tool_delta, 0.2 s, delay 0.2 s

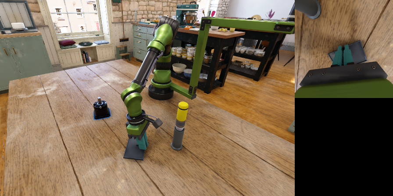R -11 473 406, 18 98 -8, -36 -1 -93, 8. Camera 494, 1 52 85, 100 -1 0

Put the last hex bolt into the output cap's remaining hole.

R490485473498509508492
